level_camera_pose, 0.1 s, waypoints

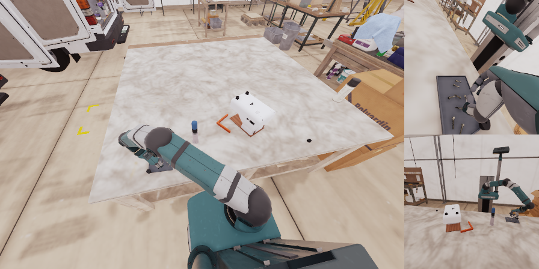R -265 766 344, 11 99 6, 77 -5 -63, 3, tips 18 34 106, 19 60 108, 6 43 74. Base. Camera 801, 0 80 59, 100 0 0
R434692336511599506577495437003t500500500i500500500m500500500 B500500500

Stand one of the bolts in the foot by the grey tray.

R436696338511599508576496435003i500499500m500500499 B500500499
